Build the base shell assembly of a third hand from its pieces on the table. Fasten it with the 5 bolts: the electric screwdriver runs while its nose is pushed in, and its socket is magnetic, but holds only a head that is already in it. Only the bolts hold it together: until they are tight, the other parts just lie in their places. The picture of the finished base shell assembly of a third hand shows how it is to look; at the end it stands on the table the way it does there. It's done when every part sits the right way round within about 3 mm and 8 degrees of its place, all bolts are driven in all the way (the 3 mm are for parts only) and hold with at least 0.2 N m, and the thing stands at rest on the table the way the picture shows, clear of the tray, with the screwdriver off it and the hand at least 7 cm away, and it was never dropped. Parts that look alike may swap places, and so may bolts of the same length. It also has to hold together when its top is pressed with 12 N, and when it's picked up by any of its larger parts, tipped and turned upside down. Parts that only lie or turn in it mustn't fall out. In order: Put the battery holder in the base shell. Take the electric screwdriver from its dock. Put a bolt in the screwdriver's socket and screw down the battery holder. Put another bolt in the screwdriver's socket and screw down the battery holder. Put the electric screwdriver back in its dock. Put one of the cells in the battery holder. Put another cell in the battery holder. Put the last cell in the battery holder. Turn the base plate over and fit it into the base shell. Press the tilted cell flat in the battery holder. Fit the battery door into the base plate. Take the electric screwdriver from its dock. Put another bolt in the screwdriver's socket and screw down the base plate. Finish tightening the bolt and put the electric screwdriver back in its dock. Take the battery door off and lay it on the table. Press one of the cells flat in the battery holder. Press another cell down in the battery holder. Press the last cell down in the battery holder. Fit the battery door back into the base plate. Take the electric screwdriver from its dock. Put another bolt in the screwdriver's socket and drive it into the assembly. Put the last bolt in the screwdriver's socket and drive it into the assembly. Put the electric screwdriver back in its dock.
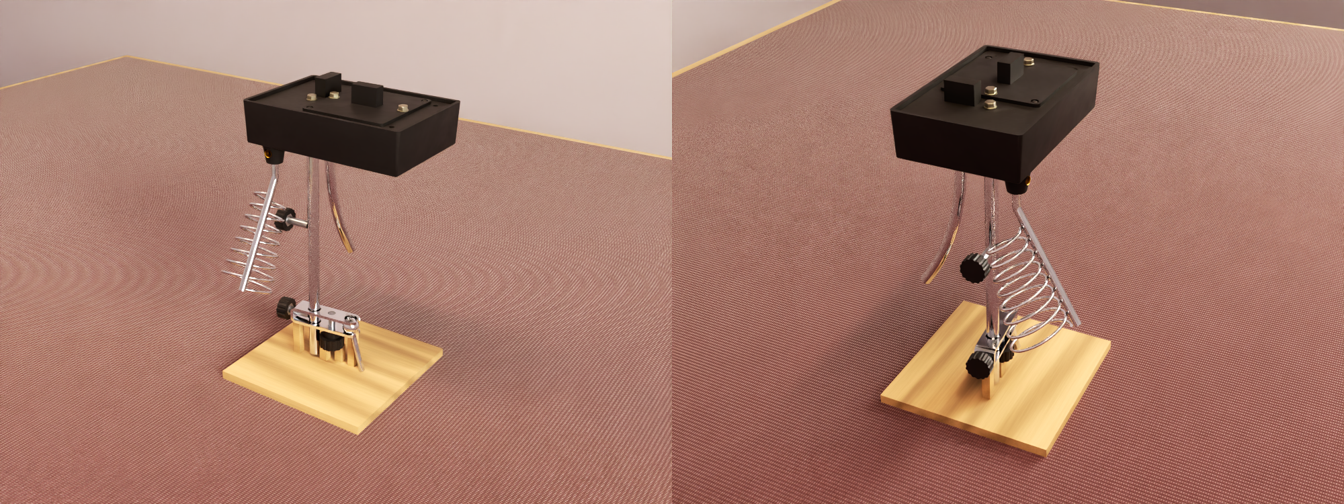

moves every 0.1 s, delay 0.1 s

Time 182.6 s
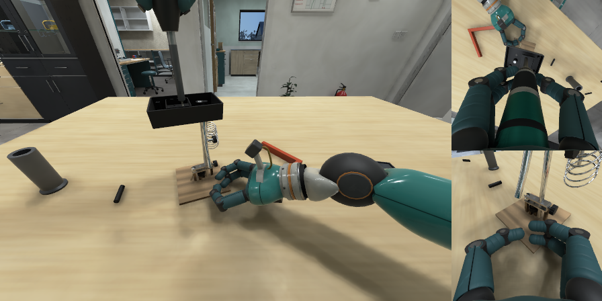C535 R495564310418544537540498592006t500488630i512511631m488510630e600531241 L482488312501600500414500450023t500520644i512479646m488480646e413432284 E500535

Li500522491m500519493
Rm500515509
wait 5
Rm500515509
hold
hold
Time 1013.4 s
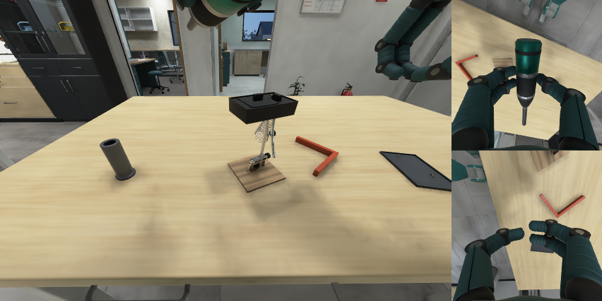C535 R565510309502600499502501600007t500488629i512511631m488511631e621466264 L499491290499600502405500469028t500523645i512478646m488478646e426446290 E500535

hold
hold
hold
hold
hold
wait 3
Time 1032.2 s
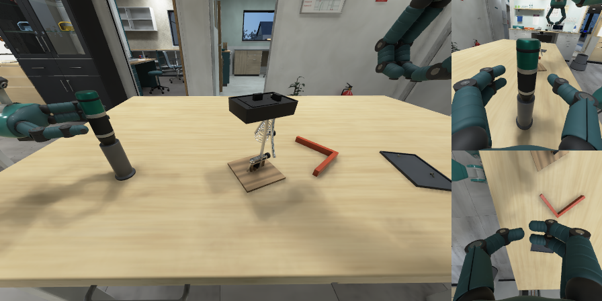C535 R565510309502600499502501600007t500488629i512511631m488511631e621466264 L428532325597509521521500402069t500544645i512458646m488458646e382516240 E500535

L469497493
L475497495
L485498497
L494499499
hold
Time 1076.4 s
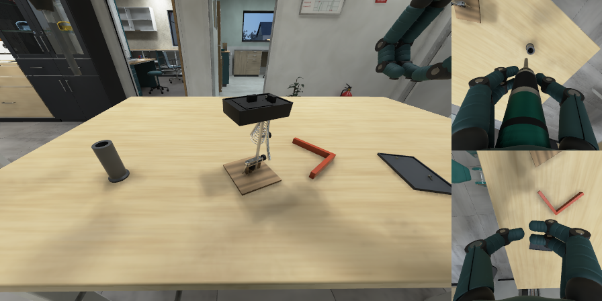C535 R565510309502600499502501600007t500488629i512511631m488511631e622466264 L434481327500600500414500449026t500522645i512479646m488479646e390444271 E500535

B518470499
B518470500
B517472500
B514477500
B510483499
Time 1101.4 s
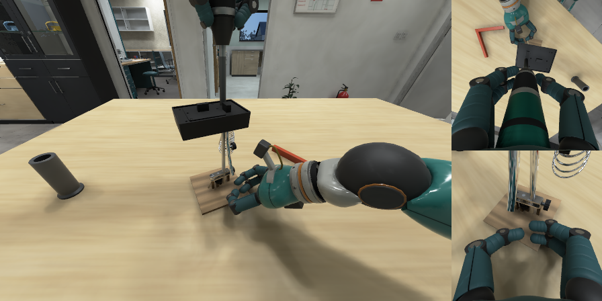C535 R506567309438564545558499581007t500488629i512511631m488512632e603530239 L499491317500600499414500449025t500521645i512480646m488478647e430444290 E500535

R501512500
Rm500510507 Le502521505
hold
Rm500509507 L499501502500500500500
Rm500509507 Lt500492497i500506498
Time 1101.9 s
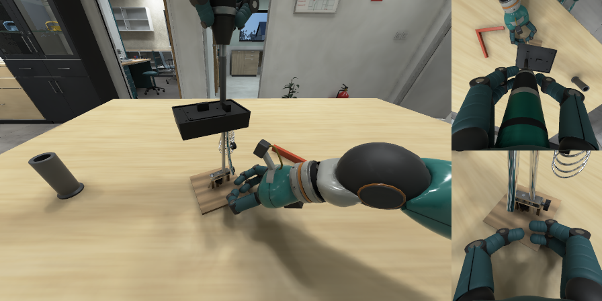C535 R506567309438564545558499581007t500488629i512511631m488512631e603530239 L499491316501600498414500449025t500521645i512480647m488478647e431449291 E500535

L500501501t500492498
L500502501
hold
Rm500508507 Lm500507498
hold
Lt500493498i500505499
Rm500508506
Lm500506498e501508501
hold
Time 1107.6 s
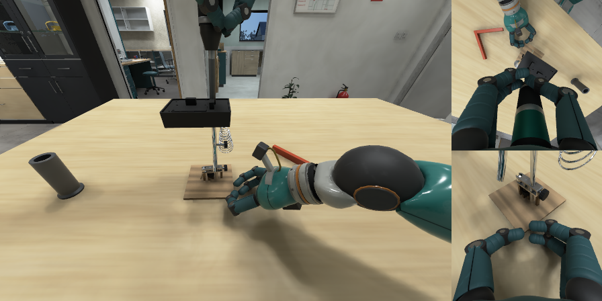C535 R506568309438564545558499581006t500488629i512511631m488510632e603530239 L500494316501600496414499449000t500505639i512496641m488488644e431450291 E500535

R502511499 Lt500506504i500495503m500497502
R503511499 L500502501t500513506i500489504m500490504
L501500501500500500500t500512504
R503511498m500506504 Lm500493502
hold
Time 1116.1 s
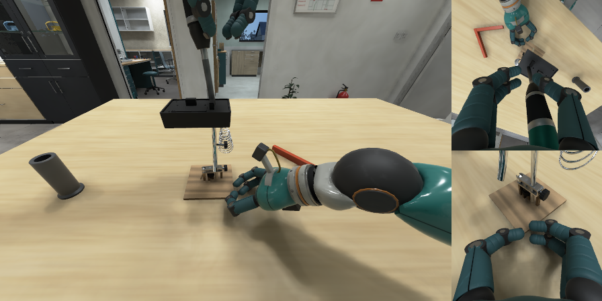C535 R505569309437563545558499581007t500488629i512511631m488511631e603530239 L499494317500600499414500449018t500518645i512483647m488483647e430450291 E500535

L501495501t500507500i500493500m500492500
L501495502t500508500i500493500m500492500
L501496502t500507500i500493500m500493500
L500497501t500514500i500486500m500486500
L500498501t500516500i500483500m500483500
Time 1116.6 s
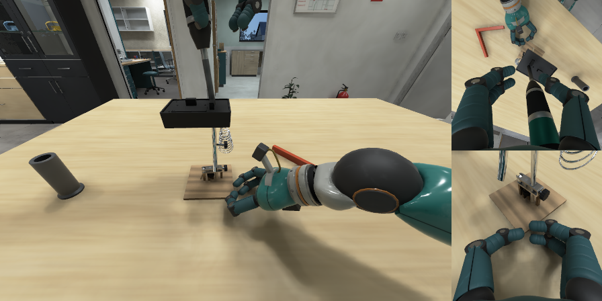C535 R505569309437563545558499581007t500488629i512511631m488511631e603530239 L499492317500600499414500449039t500529646i512473647m488473647e431449291 E500535

L500499501
hold
hold
R504513500
hold
Rm500513508
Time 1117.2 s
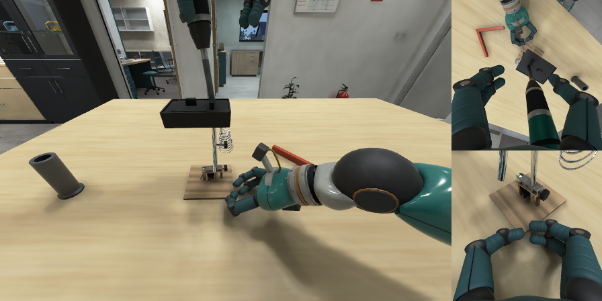C535 R505568309437563545558499581007t500488629i512511631m488511631e603530239 L499491316500600499414500449073t500546646i512456647m488455647e431449291 E500535

hold
hold
hold
hold
hold
hold
hold
hold
hold
hold
Rm500514508
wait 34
L500500501
L499496501
L497492500e497490498
L494492500
L492494501e493489496
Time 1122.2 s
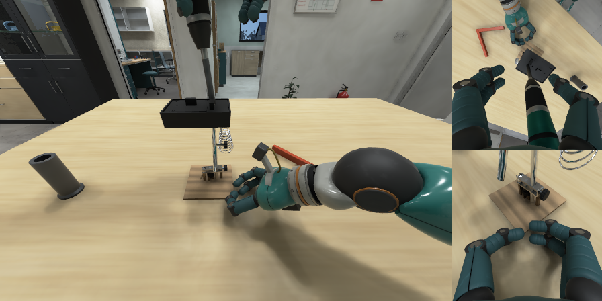C535 R505568309437563545558499581007t500488629i512511631m488511631e603530239 L499489316500600499414500449073t500546646i512456647m488455647e430447291 E500535

L491496503
L490497505499500499500t500499500
L491501507498500497500i500501500m500501500
L492501509499500496500
L493501510498500495500
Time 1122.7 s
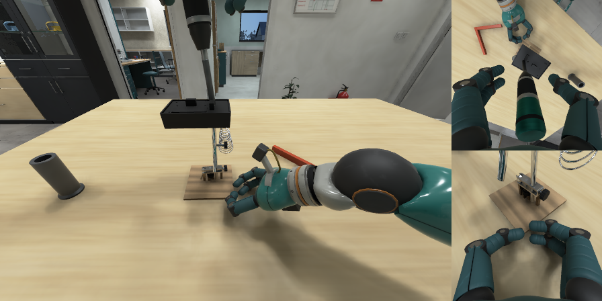C535 R505569309437563545558499581007t500488629i512511631m488511631e603530239 L493487318502600498414501450073t500545646i512456647m488455647e425445289 E500535

L493502511498500494500
L493502511498500494500
L494502510498500495500
L496501506499500497500
hold
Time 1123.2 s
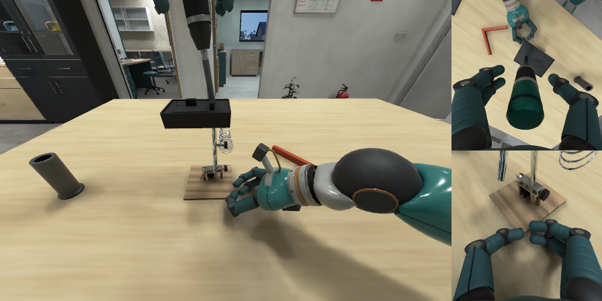C535 R505569309437563545558499581007t500488629i512511631m488511631e603530239 L490487322513599494414508449072t500545646i512456647m488456647e421448289 E500535

hold
L501501502
hold
hold
L500501501
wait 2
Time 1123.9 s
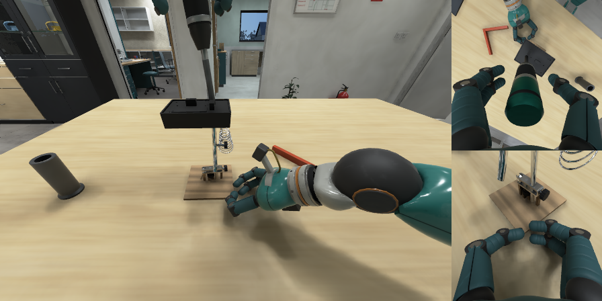C535 R505569309437563545558499581007t500488629i512511631m488511631e603530239 L489487323513599494414509449072t500545646i512456647m488456647e420448289 E500535

Rm500514507
hold
hold
hold
R504513500m500513508
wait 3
Lt500498500i500502500m500502500
L501501500t500495500i500505500m500505500
Lt500493500i500507500m500507500
L501501500t500488500i500512500m500512500
Lt500488500i500512500m500512500
Lt500495499i500504499m500504499
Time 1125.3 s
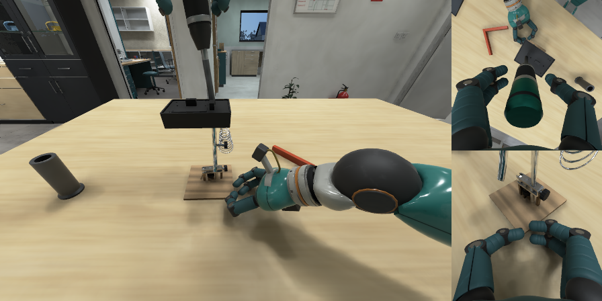C535 R505569309437563545558499581007t500488629i512511631m488512630e603531239 L490487322513599494414509449059t500538646i512463647m488462647e420448289 E500535

Rm500512509 Lt500485496i500512497m500512497
Lt500475492i500519495m500519495
Lt500477493
Lt500508503i500495502m500496502
Lt500511503i500493502m500494502
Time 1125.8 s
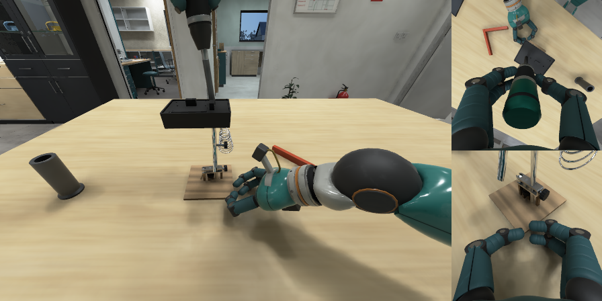C535 R505569309437563545558499581006t500488629i512511631m488511630e603530239 L490487322513599494414509449026t500520643i512477645m488477644e420448289 E500535

Lt500512503i500493502m500493502
Lt500502501i500500501m500500501
Lt500495499i500503500m500503500
Lt500485496i500510498m500510498
Lt500478492i500516495m500516495
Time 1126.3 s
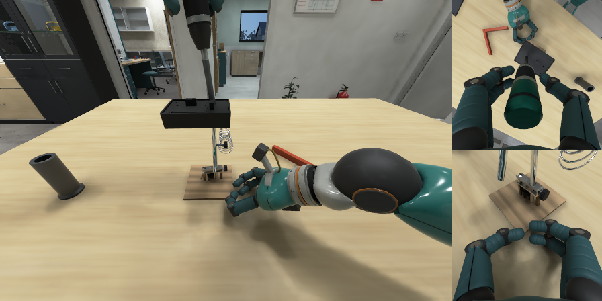C535 R505569309437563545558499581006t500488629i512511631m488511631e603530239 L490487322513599494414509449039t500529646i512473647m488473647e420448289 E500535

Lt500481494i500515496m500515496
Lt500482493i500515495m500516495
Lt500483494
hold
Rm500513509 Lt500484494i500513496m500514496
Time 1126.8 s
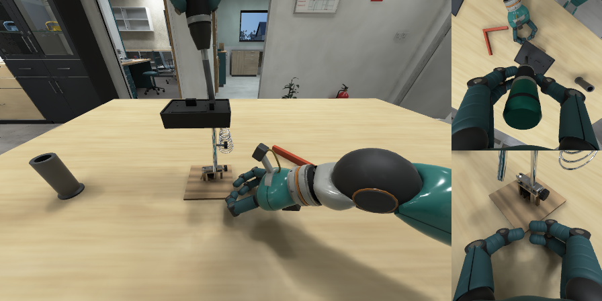C535 R505569309437563545558499581006t500488629i512511631m488511631e603530239 L490487322513599494414509449026t500520644i512478646m488478646e420448289 E500535

hold
Lt500485495i500512497m500513496
Lt500486495
Li500511497m500512497
Rm500514508 Lt500488496i500510497m500511497
hold
Lt500489496i500509497
Lm500510497
Lt500489497
Li500508498
hold
Lm500509498
Lt500490497
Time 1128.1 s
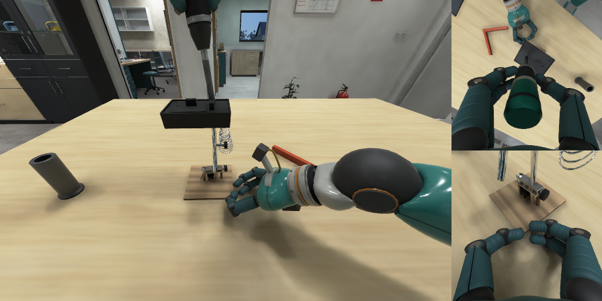C535 R505569309437563545558499581007t500488629i512511631m488511631e603530239 L490487322513599494414509449026t500521645i512478646m488477646e420448289 E500535

Lt500491497i500508498
Li500507498m500508498
Lt500492497
Li500506498
Lt500493498m500507498
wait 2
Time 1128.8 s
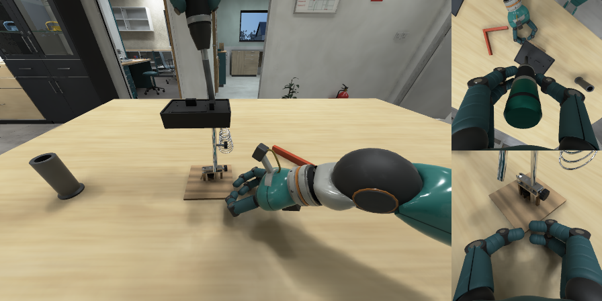C535 R505569309437563545558499581007t500488629i512511631m488511631e603530239 L490487322513599494414509449027t500521645i512478646m488477646e420448289 E500535

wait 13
Li500505499
hold
hold
hold
hold
hold
hold
hold
hold
hold
hold
L501501501
L503501500501500502500
L504501499501500503500
L505501499501500504500
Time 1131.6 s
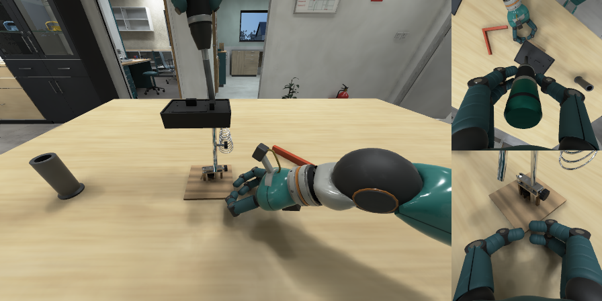C535 R505569309437563545558499581007t500488629i512511631m488511631e603530239 L490487322512599495414508449027t500521645i512478646m488477646e421448289 E500535

L505501499502500504500
L506501499502501503500
L505501500501501503500
L505500500501500504500
L505500499501500504500
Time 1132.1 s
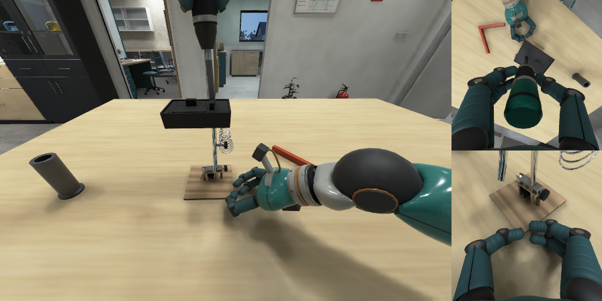C535 R505569309437563545558499581007t500488629i512511631m488511631e603530239 L492487321506600498413504450027t500521645i512478646m488477646e424446289 E500535

L505500499501500503500
L503500500501500502500
hold
hold
Lm500506498
hold
hold
hold
Lm500507498
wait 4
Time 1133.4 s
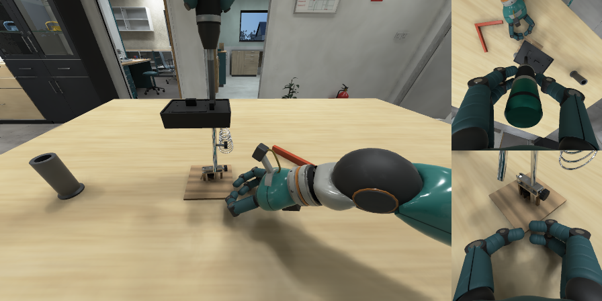C535 R505569309437563545558499581007t500488629i512511631m488511630e603530239 L494487320501600500413500450027t500521645i512478646m488477646e428445290 E500535

hold
Rm500513507
hold
hold
hold
Rm500513508
Lt500492497
hold
hold
hold
hold
hold
hold
hold
hold
hold
Rm500513509
hold
hold
hold
hold
hold
hold
hold
hold
hold
hold
hold
hold
hold
hold
hold
hold
hold
hold
hold
hold
hold
hold
hold
hold
hold
Rm500513509
hold
hold
hold
hold
hold
hold
hold
hold
hold
hold
hold
hold
hold
hold
hold
hold
hold
Rm500514509
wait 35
R504512499
R504507499
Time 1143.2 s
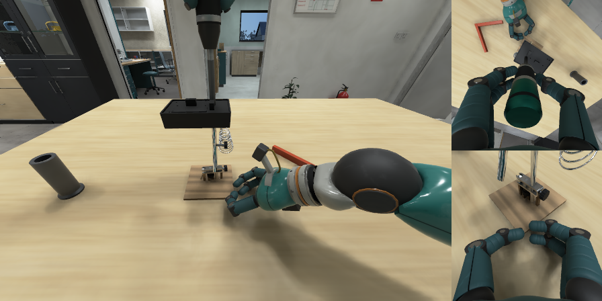C535 R505569309437563545558499581007t500488629i512511631m488511631e603530239 L494487320501600500413500450027t500521645i512478646m488477646e428445290 E500535

R504501500499499499500m500514508
R503498501499495500500
R503496501500490502500m500511505
R501497499500485503500m500506502
R501497498501483503500m500497498 Lt500492497
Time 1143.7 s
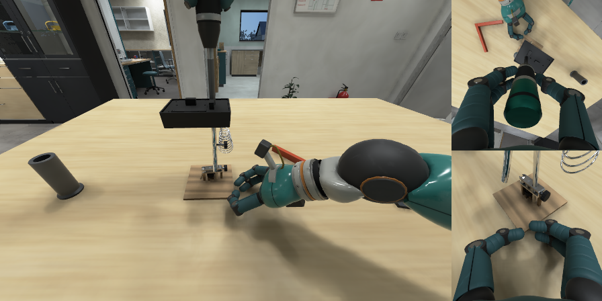C535 R506567308434564540552500586012t500488629i512511631m488522638e606526242 L494486320501600500413500450027t500521645i512478646m488477646e427444289 E500535

R501498499501483503500m500490494
R502499499500483503500m500489493
R502499500500483503500m500491495
R500500499500483503500
R498500498500483503500m500498499
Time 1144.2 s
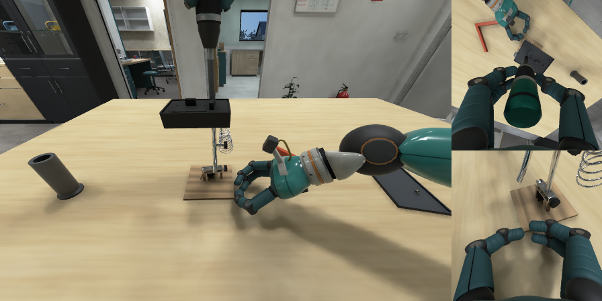C535 R507566307422560520525501597008t500488629i512511631m488514632e611512254 L494487320501600500413500450027t500521645i512478646m488477646e428444289 E500535

R496500497501484503500
R490502498501489502500e487505509
R484506499500495501500
R485509499
R490510499
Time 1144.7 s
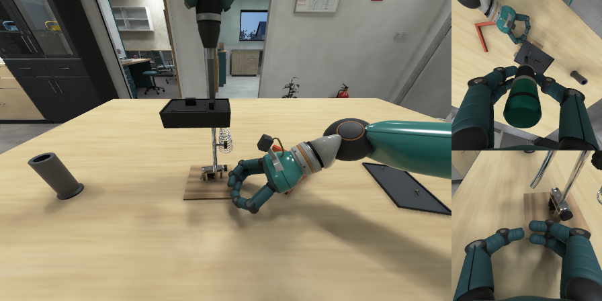C535 R502566306417556499499500600006t500488629i512511631m488511631e605515258 L494486320501600500413500450027t500521644i512478646m488477646e428444289 E500535

R495508499
hold
Rm500503504
Rm500504505
L500500500i500506498
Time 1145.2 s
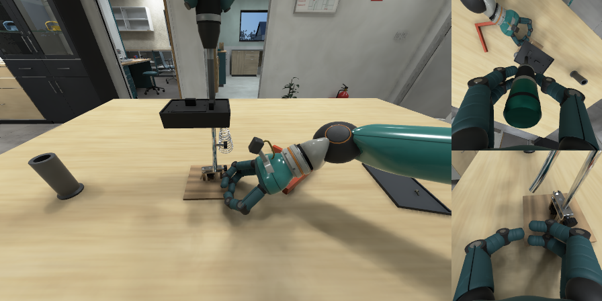C535 R500567307417556500500499600005t500488629i512511631m488508627e602516259 L494487320501600500413500450027t500521644i512478646m488477646e427445290 E500535

Rm500505506 Lt500491497
Rm500506507
R500509497
R500512498m500507507
R500515497m500508507
R500516497m500509508
R500517496m500510509
Rm500512510
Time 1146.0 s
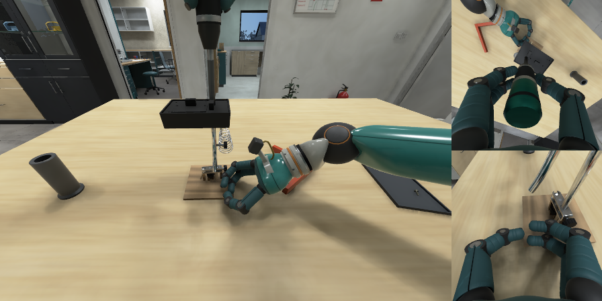C535 R499568307417556501500499600005t500488629i512511631m488507627e602516259 L494487320501600500413500450027t500521644i512478646m488477646e427445290 E500535

R501517496m500513511
Rm500514512
Rm500515512 Lm500508498
Rm500516513
Rm500517514e493518489
R501518496m500518514
Rm500520514
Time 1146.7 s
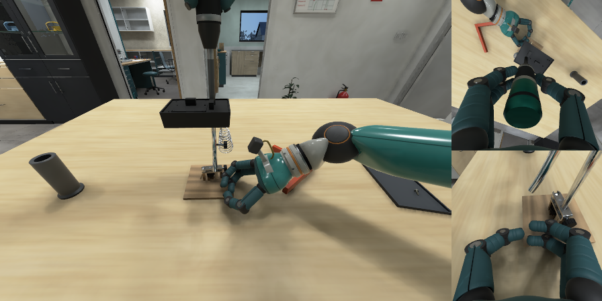C535 R499567308417556501500498600004t500488629i512511631m488507627e602518258 L494487320501600500413500450027t500521644i512478646m488477646e427444290 E500535

R500517496m500520514
Rm500521514
Rm500521514
Rm500522514
hold
Rm500523514
hold
hold
Rm500524514
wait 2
Rm500525513
hold
Rm500525513
Rm500525513
Rm500525513
hold
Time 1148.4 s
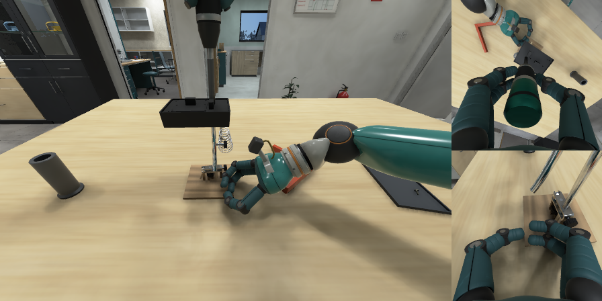C535 R500567307417556501500498600005t500488629i512511631m488509628e602518258 L494486320501600500413500450027t500521644i512478646m488477646e427444290 E500535

Rm500526513
hold
hold
hold
Rm500526513
hold
hold
hold
hold
hold
Rm500527513
hold
Li500506499
hold
hold
hold
Lm500507498
Lt500492497
Li500505498
hold
hold
hold
Lt500491497i500506499m500508498
hold
hold
Li500506498
hold
Lt500492497m500507498
hold
hold
hold
hold
hold
hold
hold
Rm500527513
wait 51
L500501502
L500502502
hold
Lm500508498
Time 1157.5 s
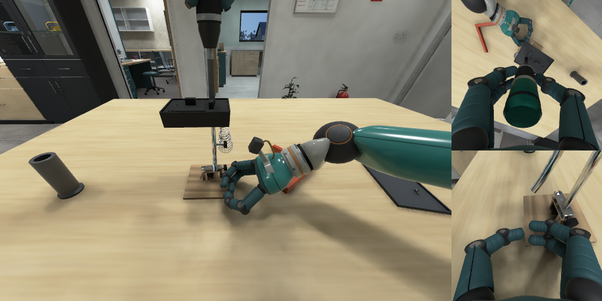C535 R500567307417556501500498600006t500488629i512511631m488510628e602518258 L494486320501600500413501450027t500521644i512478646m488477646e427445290 E500535

hold
Lt500491497
hold
hold
hold
hold
hold
hold
hold
hold
hold
hold
hold
hold
hold
Rm500526513
hold
L499502503
L499503503
hold
hold
hold
hold
hold
hold
hold
hold
hold
hold
hold
hold
hold
hold
hold
hold
hold
hold
hold
hold
hold
hold
hold
hold
Rm500525513
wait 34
